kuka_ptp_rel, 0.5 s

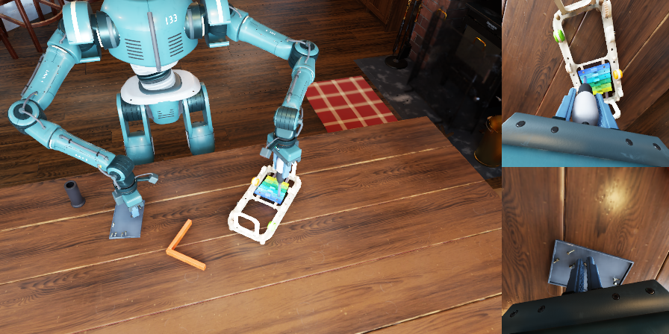R joints 63 35 -94 89 67 -71 -51, 448 -160 22, 0 0 -100, 94 33 0, 7. L joints 72 52 -78 85 79 -87 -39, 512 316 167, 0 0 -100, -95 -31 0, 34. Torso joints 440. Base. Camera 1309 -23 1074, -66 20 -72, 26 96 2

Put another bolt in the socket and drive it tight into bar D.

R: PTP_REL {A1 -0.80, A2 -0.51, A3 -0.15, A4 -1.25, A5 -0.43, A6 0.80, A7 -0.42}
R: GRIP(8.7)
L: PTP_REL {A1 0.06, A2 -0.07, A3 0.02, A4 -0.10, A5 0.03, A6 -0.09, A7 -0.04}
L: GRIP(0.0)
